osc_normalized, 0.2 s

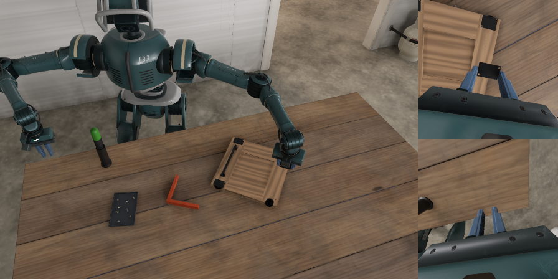R 390 -331 862, 0 0 -100, 35 -94 -1, 18. L 376 647 873, -26 9 -96, 31 95 0, 45. Base. Camera 1171 401 1847, -68 -5 -73, -8 100 0

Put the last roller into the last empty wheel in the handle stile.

[0.000, 0.000, 0.000, 0.000, 0.000, 0.000, 0.68, 0.261, -0.108, -0.035, -0.041, -0.111, 0.015, 0.38, 0.000, 0.000, 0.000]
